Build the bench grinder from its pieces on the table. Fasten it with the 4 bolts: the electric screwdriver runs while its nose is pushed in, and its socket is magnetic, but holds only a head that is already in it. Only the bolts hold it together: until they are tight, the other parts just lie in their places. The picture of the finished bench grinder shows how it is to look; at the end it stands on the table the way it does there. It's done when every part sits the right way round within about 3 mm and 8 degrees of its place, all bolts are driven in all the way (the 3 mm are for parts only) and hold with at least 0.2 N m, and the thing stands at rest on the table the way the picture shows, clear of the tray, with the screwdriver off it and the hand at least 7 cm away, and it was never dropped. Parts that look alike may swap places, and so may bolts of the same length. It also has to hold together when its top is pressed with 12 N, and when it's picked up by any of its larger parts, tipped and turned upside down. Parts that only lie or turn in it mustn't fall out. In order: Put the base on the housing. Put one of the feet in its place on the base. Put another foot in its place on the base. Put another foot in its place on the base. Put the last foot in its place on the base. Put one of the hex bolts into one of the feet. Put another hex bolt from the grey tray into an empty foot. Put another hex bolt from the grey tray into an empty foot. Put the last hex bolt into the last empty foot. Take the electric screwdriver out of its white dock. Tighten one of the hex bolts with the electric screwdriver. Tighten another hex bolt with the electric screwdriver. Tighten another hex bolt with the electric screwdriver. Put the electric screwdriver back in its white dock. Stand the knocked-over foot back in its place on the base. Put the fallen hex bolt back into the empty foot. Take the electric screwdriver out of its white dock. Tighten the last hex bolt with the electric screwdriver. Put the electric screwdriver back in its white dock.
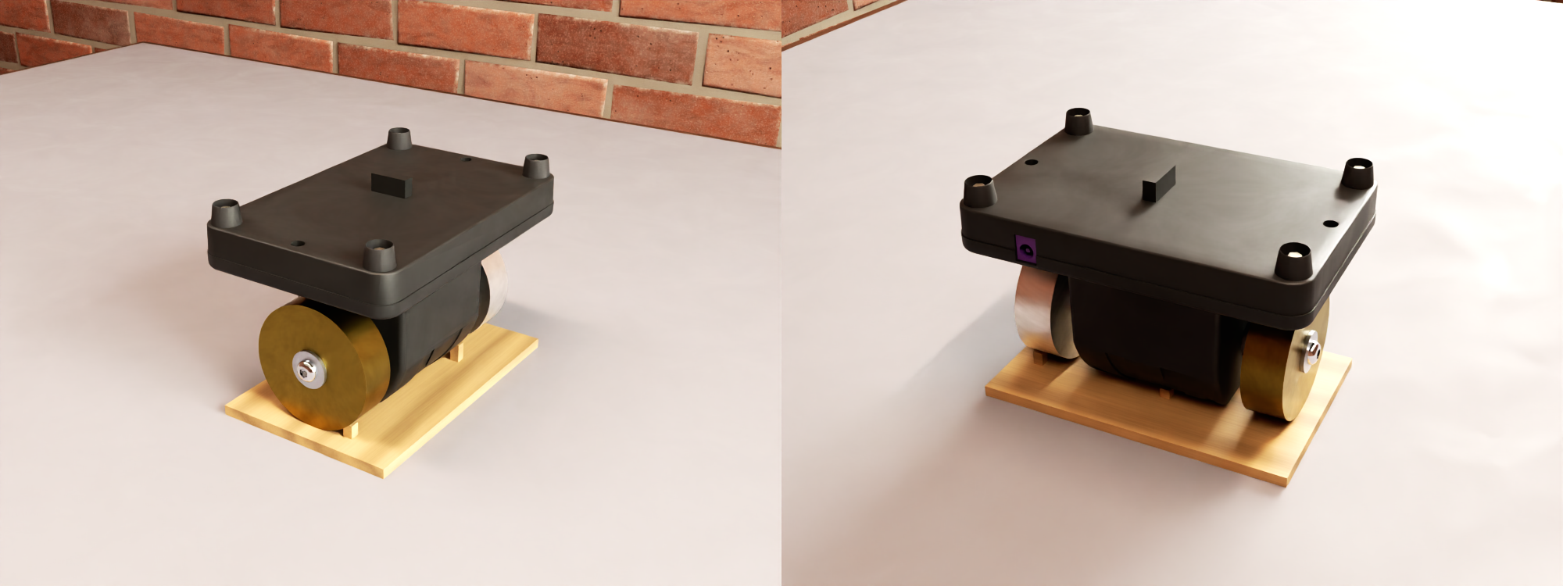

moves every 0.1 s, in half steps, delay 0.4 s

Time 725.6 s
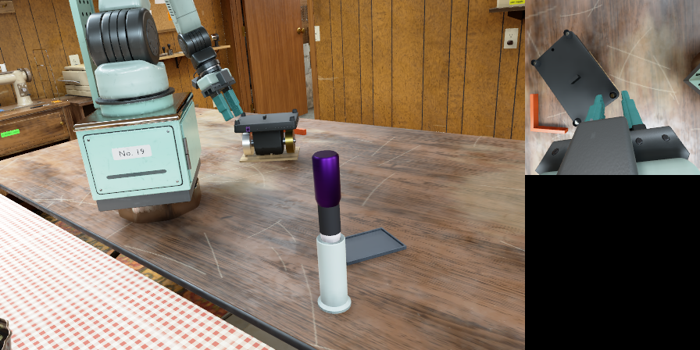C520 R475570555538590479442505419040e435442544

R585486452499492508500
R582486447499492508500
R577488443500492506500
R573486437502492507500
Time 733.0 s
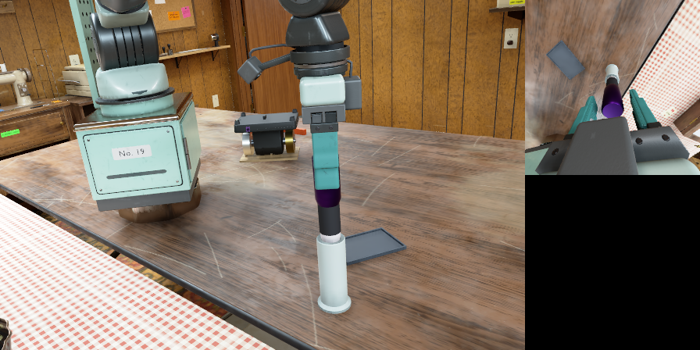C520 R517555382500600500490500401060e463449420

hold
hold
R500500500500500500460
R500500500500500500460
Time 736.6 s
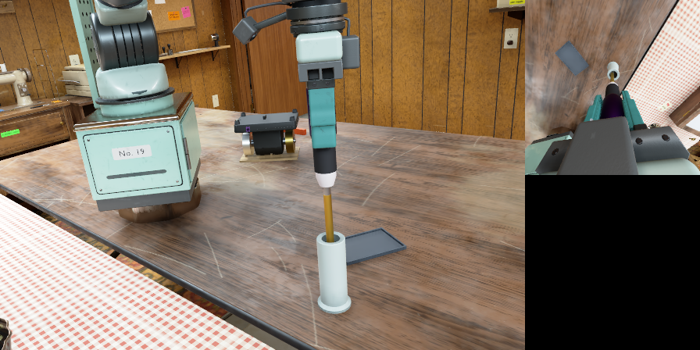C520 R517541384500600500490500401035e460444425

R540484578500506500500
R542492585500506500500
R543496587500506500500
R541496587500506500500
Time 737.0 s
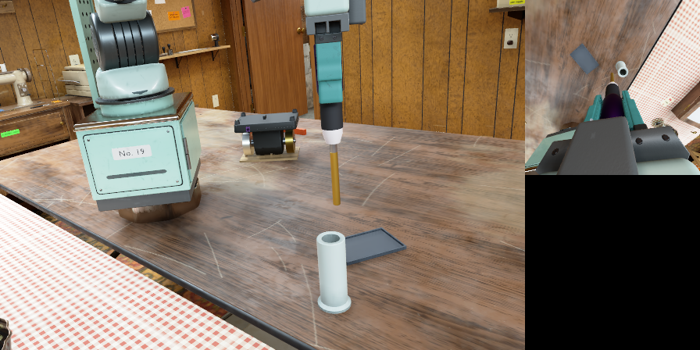C520 R521532392500600500488500401035e459438432

R541496589500506500500
R536496589502506501500
R534496589503506499500
R530496590501506498500
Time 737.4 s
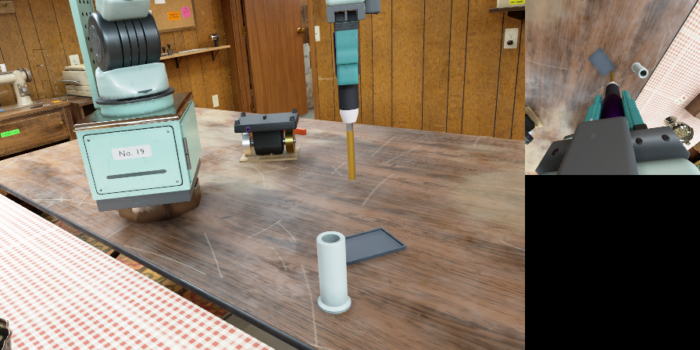C520 R531530413500600500483500401035e464435440

R521494593500506500500e511492531
R512494599500506500500
R506494599500508500500
R503496602500508500500
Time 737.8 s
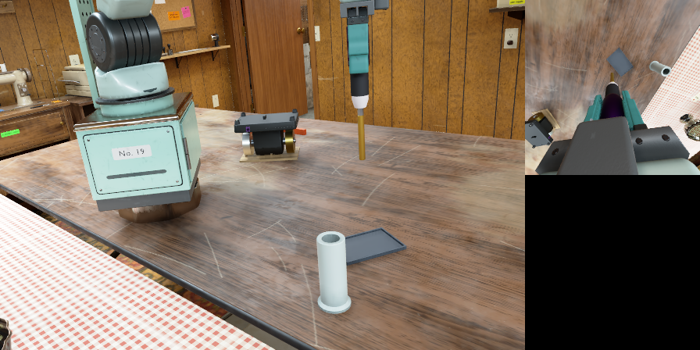C520 R539529432500600500478500402035e468433448

R498496598500506500500
R496492597502506501500
R495492599502506501500
R492494596500506500500
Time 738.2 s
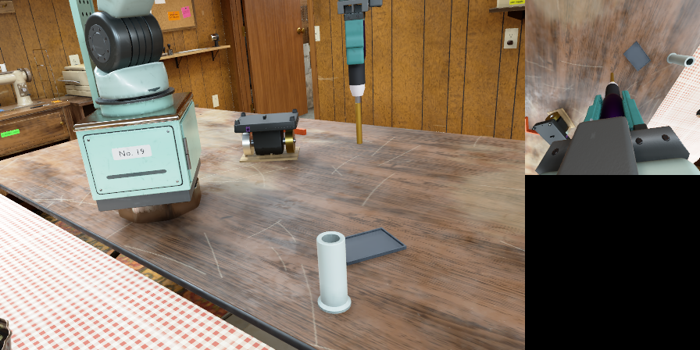C520 R541529454500600500473500404035e470431456

R486494594500508500500
R481496591500508500500
R474496588500506500500e491492527
R465496588500506500500
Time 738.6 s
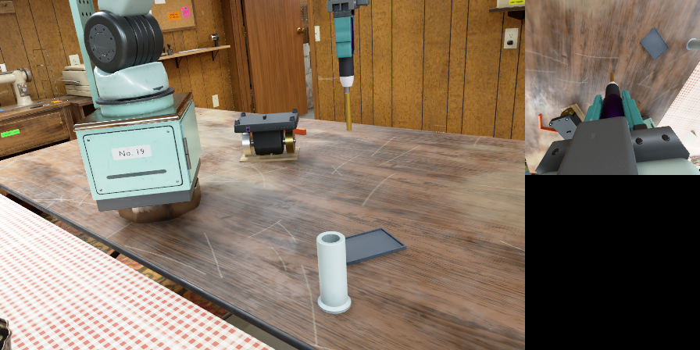C520 R540528475500600500469500405035e470428465

R459494588502508501500
R453492592502508501500
R451494585500506500500
R449496587500508500500
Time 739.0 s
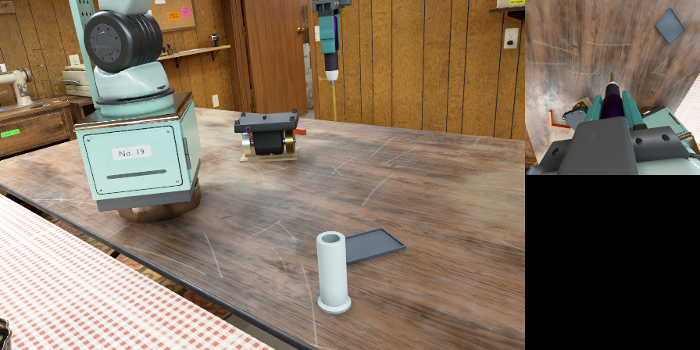C520 R535527495500600499463499407035e469427472

R448496584500508500500
R445494579500508500500
R441492573502508501500
R434494569502508501500
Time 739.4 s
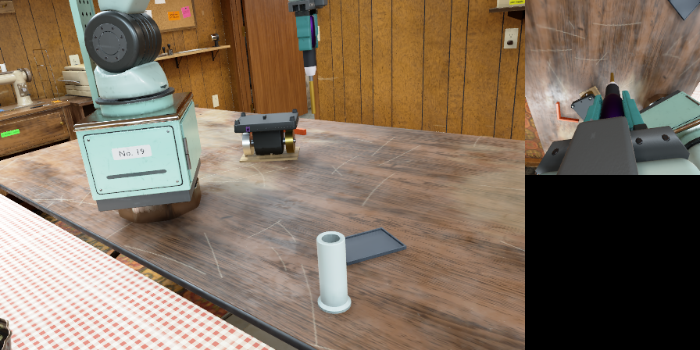C520 R525526514500600500458500409035e465424479

R428494561500508500500
R421494556500508500500
R418494553500508500500
R418496551500508500500
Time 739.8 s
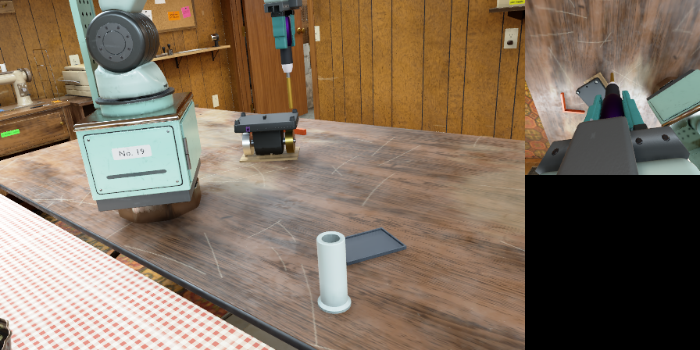C520 R512525531500600500452500412035e461423486

R418494553500508500500
R420494552502508501500
R434498542501506503500
R451504528499504502500
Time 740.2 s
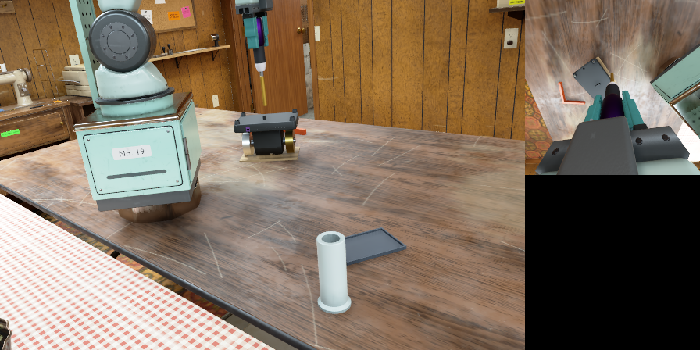C520 R494525543501600500447500415035e453421490

R472506516500502500500
R489506507
R499504502
hold
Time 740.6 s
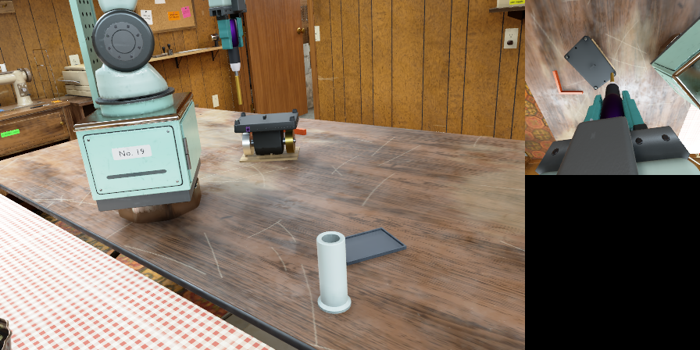C520 R479524553500600500442500418035e448420493

hold
hold
hold
hold
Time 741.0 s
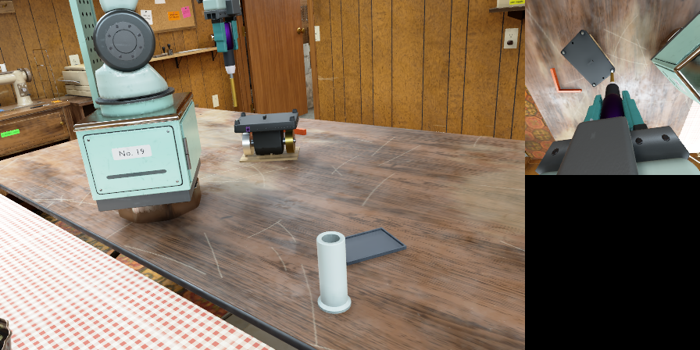C520 R476526555500600500442500419035e448420494

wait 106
R500500500
R498502499
R498508499
R497512501
R499518502
R499522502
R497520501e523506505
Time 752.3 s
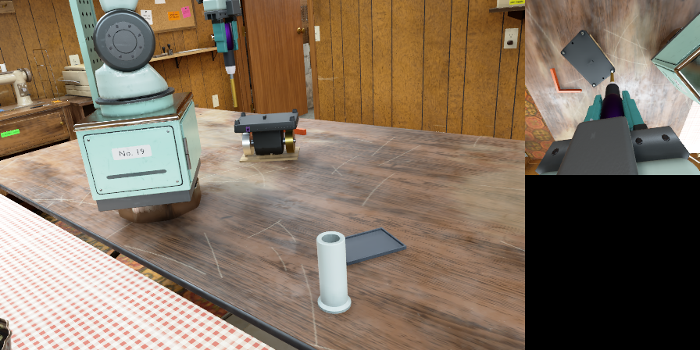C520 R476526555500600500442500419035e448420494

R497516503
R500512500
R500508500
hold
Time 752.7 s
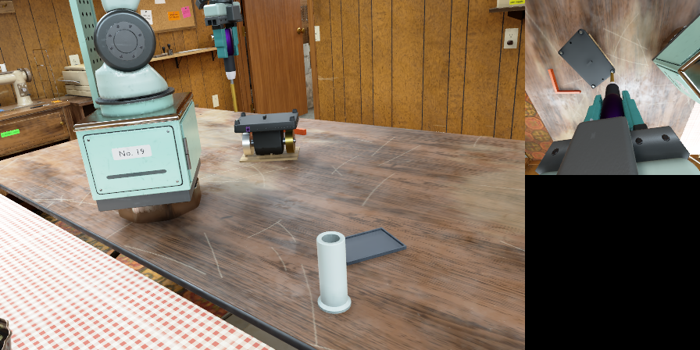C520 R476529555500600500442500419035e451421495

hold
hold
hold
hold
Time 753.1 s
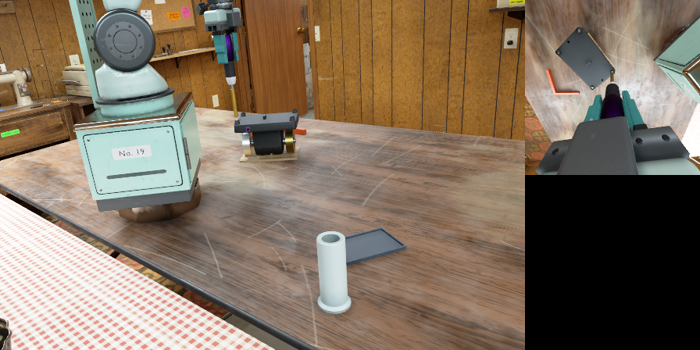C520 R475533555500600500442500419035e455422496

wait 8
R498500499
R497500501
R499502502
R499504502
R500506500
R500506500
R499506502
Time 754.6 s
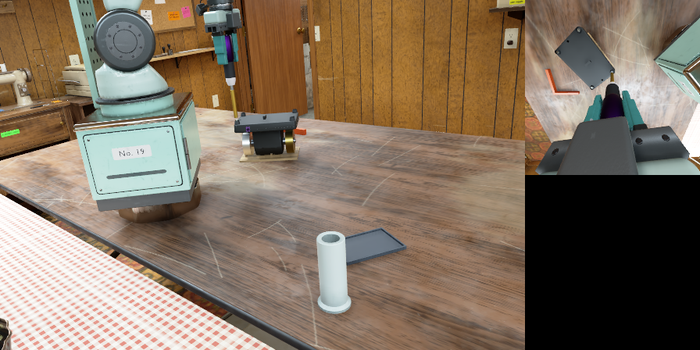C520 R475534555500600500442500419035e455422496

R499506502
R499506502
R500506500
R500506500
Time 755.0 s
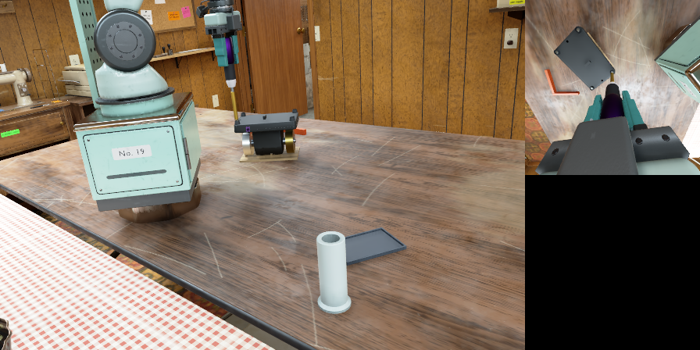C520 R475535555500600500442500419035e456423497

hold
hold
R500506500
hold
R500508500
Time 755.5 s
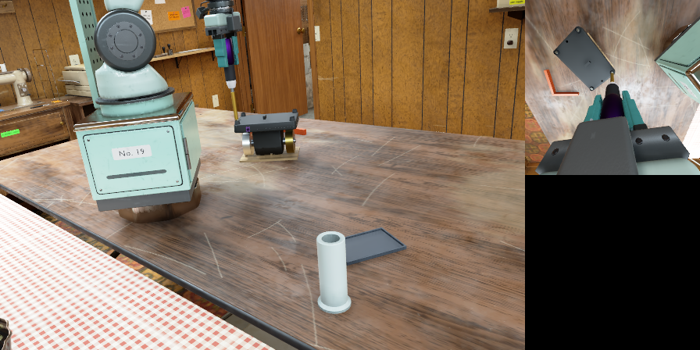C520 R475536555501600500442500418035e456423497

hold
R500508500
R500508500
hold
hold
R500510500
hold
R500498500500500500500
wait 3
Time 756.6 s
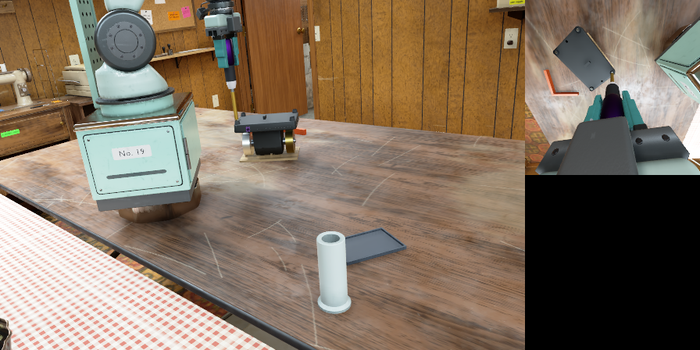C520 R475536556501600499442500418035e457423498

hold
hold
hold
hold
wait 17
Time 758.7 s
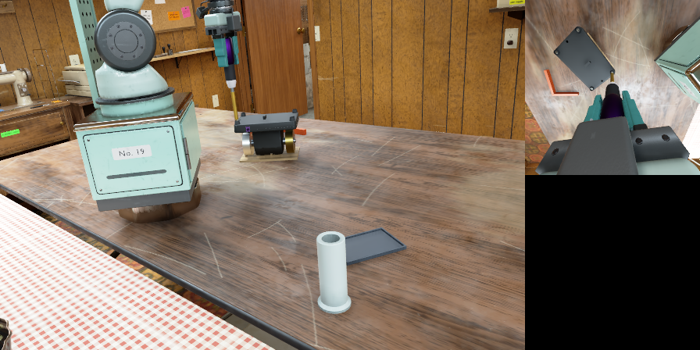C520 R475535556501600499442500418035e456423498

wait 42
R499504497502502501500
R498506499
hold
R500508500
R498508499
hold
R496506499
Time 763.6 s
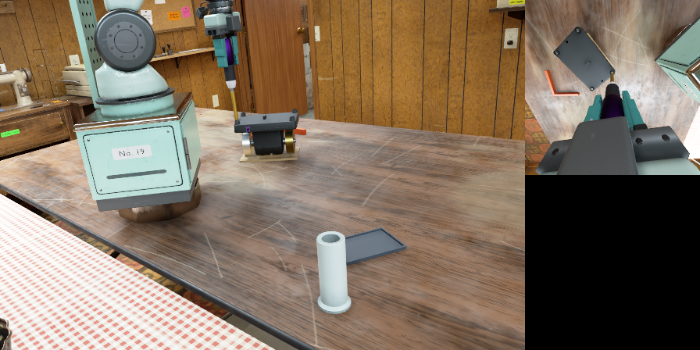C520 R475536555501600500442500419035e456423497

hold
hold
hold
hold
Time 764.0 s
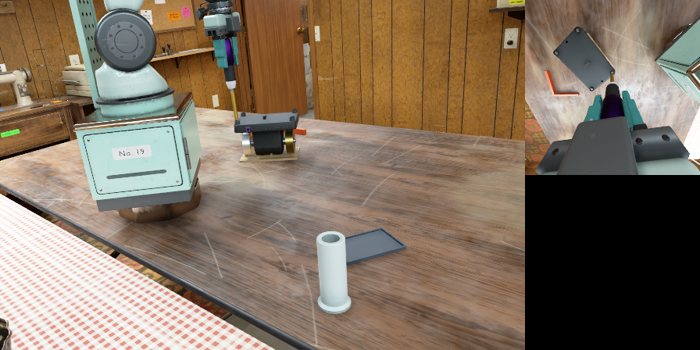C520 R475536555501600500442500419035e456423498

R498508499
R500508500
hold
R500508500
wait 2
R499510502
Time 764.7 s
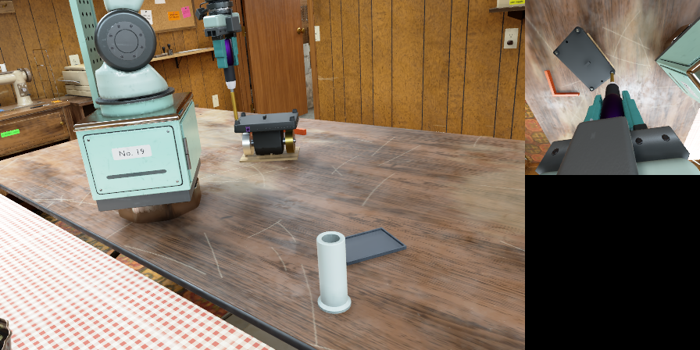C520 R475536555501600500442501419035e456423498

hold
R498510499
hold
R500512500
hold
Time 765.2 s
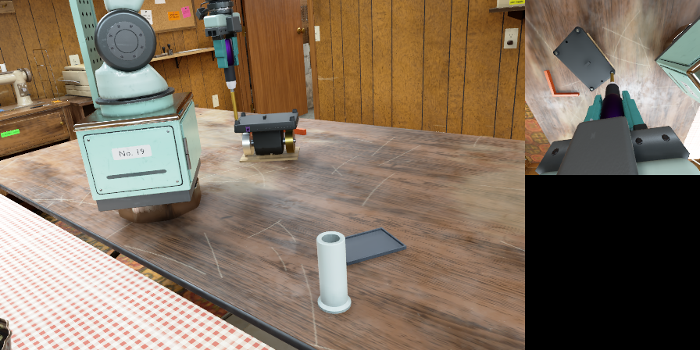C520 R475536556501600499441500419035e457423498

R500498500500500500500
R498498499502500501500
hold
hold
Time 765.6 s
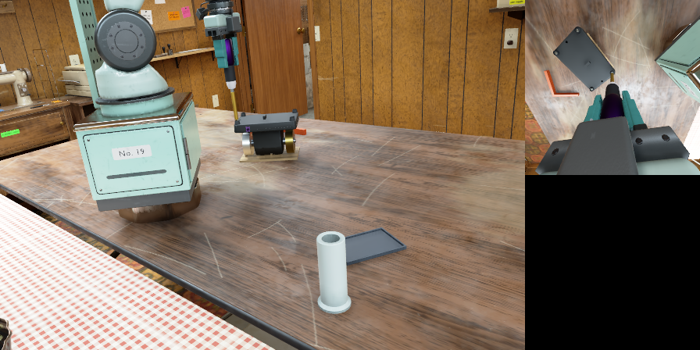C520 R475536556501600499441500419035e457423498

hold
hold
hold
hold
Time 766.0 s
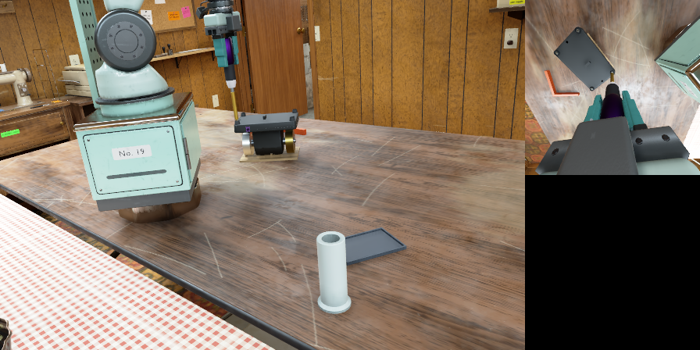C520 R475535555501600499442500419035e456423497

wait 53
R500500500
hold
R498498499
R498498499
R500496500
R500494500
R500494500
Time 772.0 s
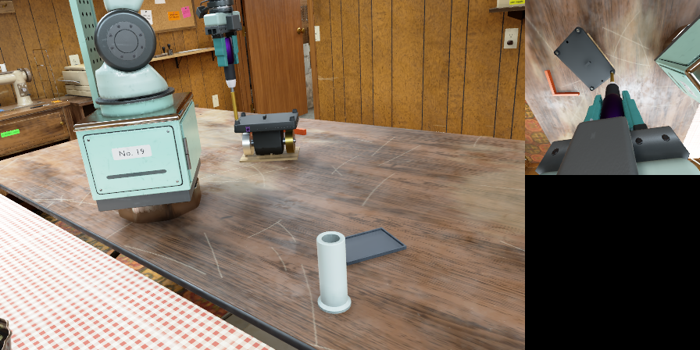C520 R475535555501600499441500419035e456423497

hold
hold
hold
hold
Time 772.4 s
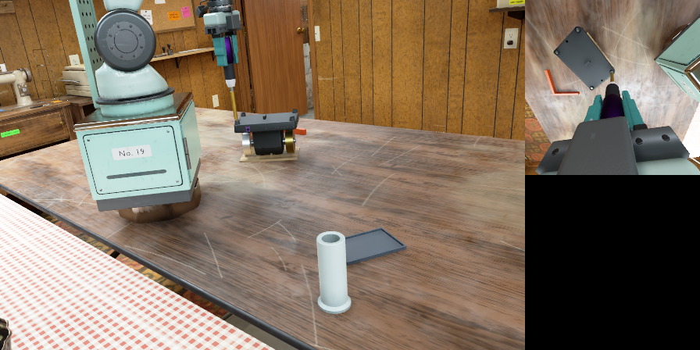C520 R475535555501600500441500419035e455422497

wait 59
R500496500
R500494500
R500490500
R500484500
R499472502
R499464502
R502468501
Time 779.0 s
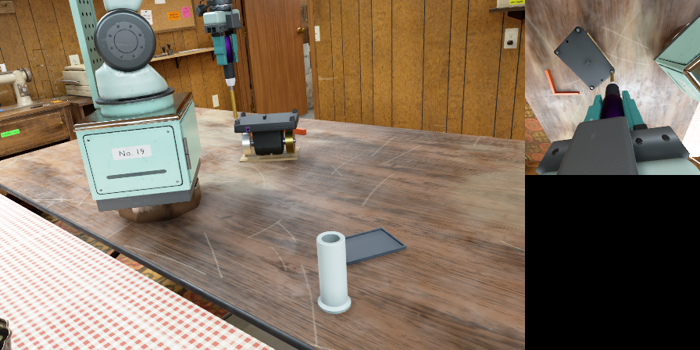C520 R475534555501600500441500419035e455422497

R502478501
R500488500
R500494500
hold
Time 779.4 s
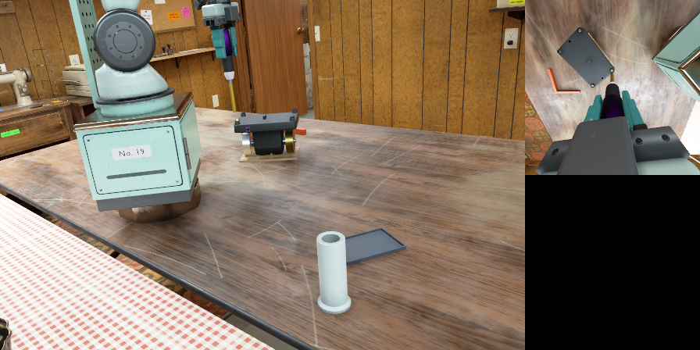C520 R475530555500600500441500419035e451421495

hold
hold
hold
hold
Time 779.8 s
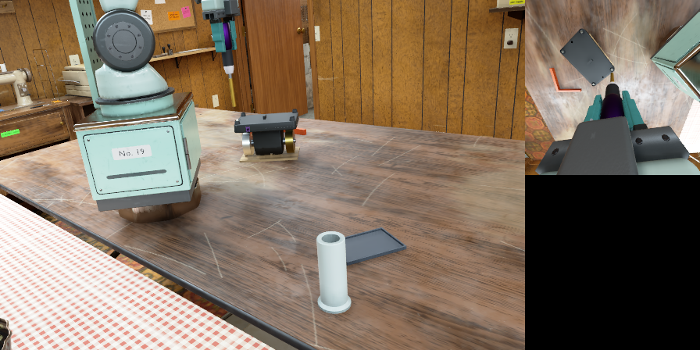C520 R475526556501600500441500419035e449420494

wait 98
R501500498502500501500
R503502497503500503500
R507508492505500504500
R508516488507500504500
R509520484509500505500
R512522481511500506500
R512522483511500506500
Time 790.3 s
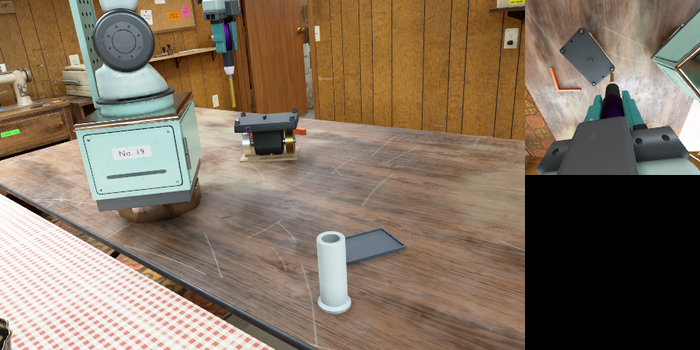C520 R475526555499600502442501419035e449420493

R509518484509500505500
R506512489507500504500
R502508492
R501504496502500501500
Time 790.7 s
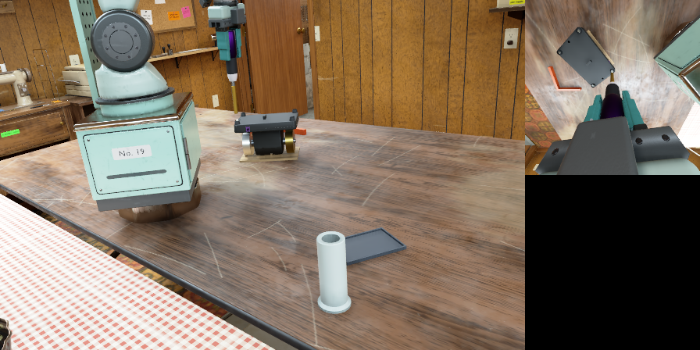C520 R478531551495599509441504419035e450420492

hold
hold
hold
hold
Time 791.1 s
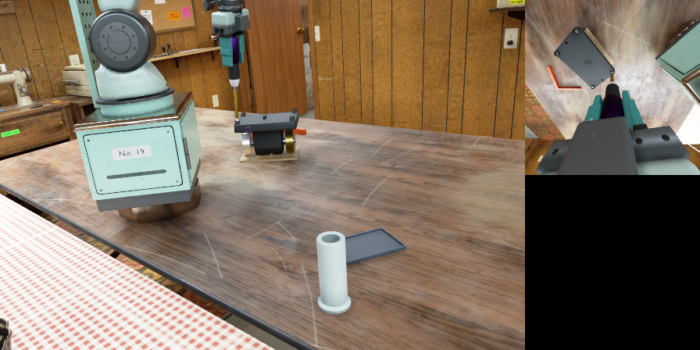C520 R479534549493599513441506419035e452421491

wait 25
R499496502
hold
hold
hold
hold
hold
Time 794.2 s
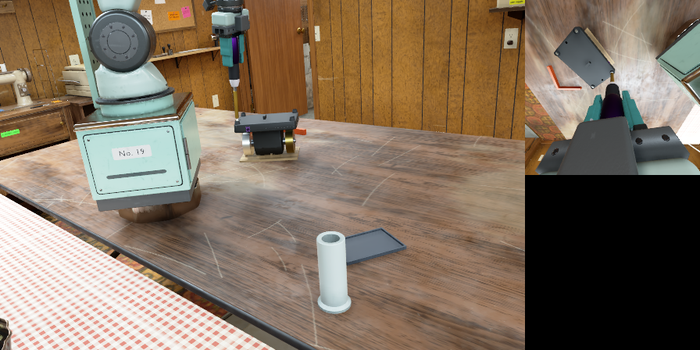C520 R479534549492599513441506419035e452421490

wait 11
R500500500
R500502500
R498504499
R497504501
R499504502
R500504500
R498504499
R498506499
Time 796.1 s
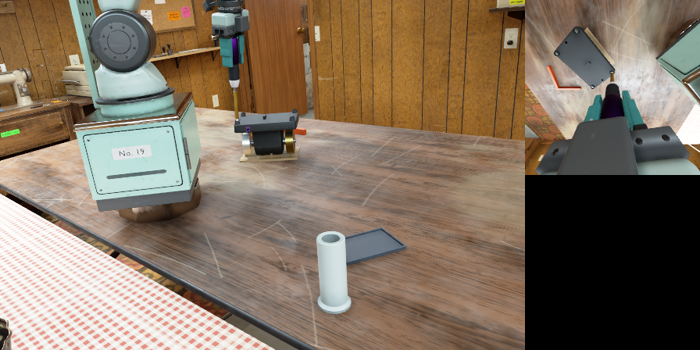C520 R479535549492599513441506419035e452421491

R498508499
hold
R498506499
hold
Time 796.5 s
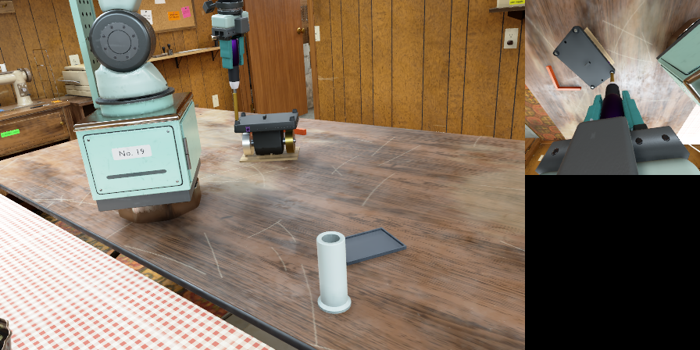C520 R479536550493599513441507419035e453421491

hold
hold
hold
hold
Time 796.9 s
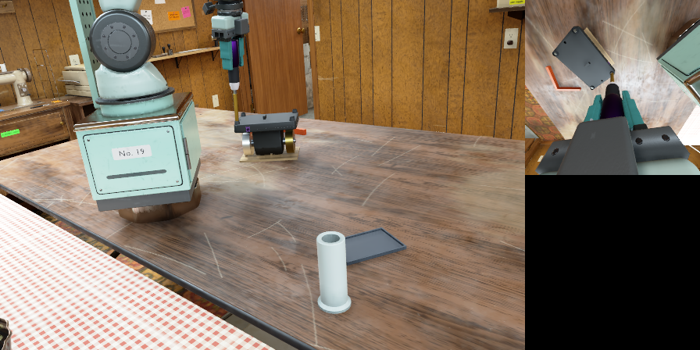C520 R478536550493599513441507419035e454421491

hold
hold
hold
hold
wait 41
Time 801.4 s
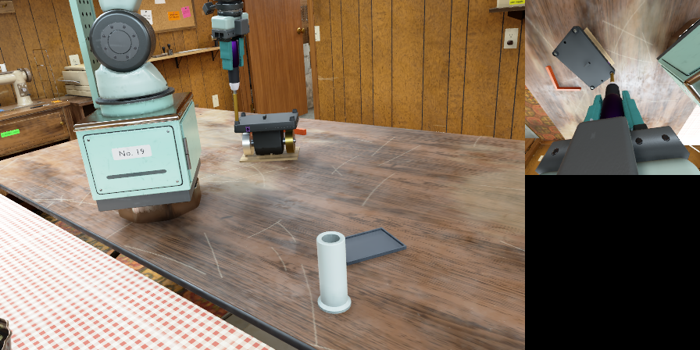C520 R478536550493599513441507419035e454421491

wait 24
R497504501
R497504503
R496504505496498499500
R495502509494500498500
R495502509494500498500
R495502509494500498500
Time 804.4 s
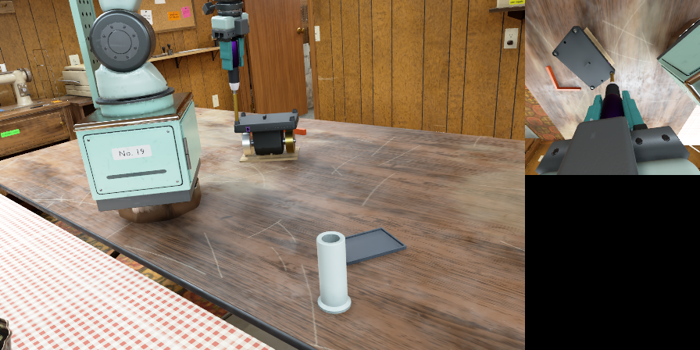C520 R478536550493599513441507419035e454421491

R495504509495500496500
R493504508495500496500
R495502509495500496500
R495502509495500496500
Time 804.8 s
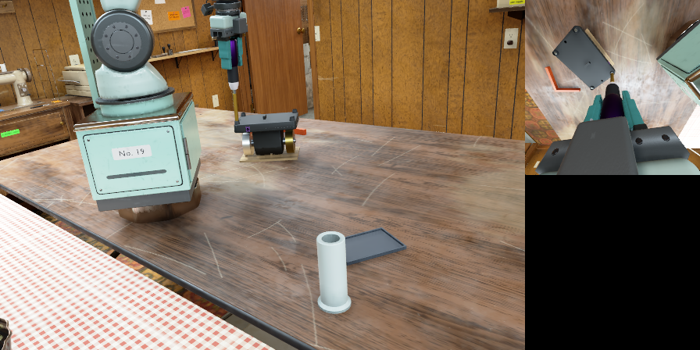C520 R478536551495599509442505419035e454421493

R495502509497500497500
R496502507497500497500
R497504510494500498500
R498504508496500499500
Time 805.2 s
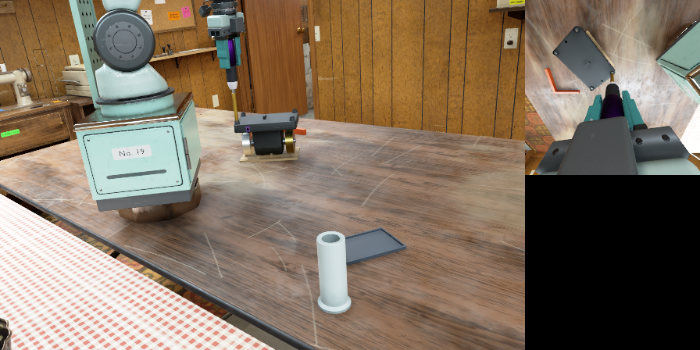C520 R476536553498600505442502419035e454422495

R497504503
R497504501500500500500
hold
hold
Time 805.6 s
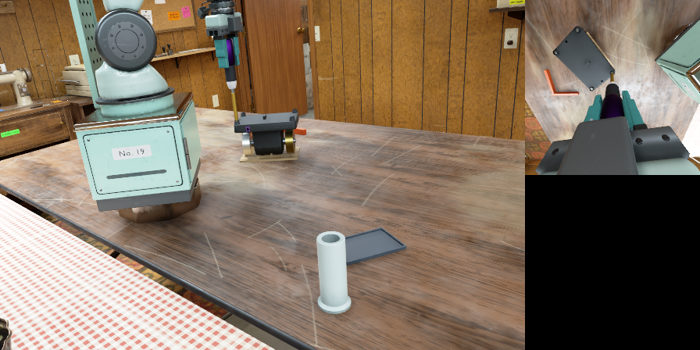C520 R476536555500600500442500419035e455422498

hold
hold
hold
hold
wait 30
